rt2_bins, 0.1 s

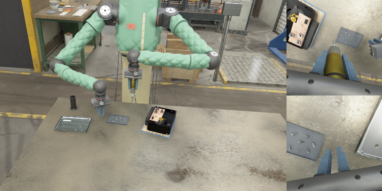R 668 -190 60, 0 0 -100, 49 -87 0, 14. L 644 16 268, 0 0 -100, 0 -100 0, 34. Base. Camera 2036 102 1041, -86 -1 -51, -4 100 5

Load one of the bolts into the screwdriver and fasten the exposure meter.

0 123 140 124 128 128 120 222 128 128 128 128 128 128 252 128 128 128
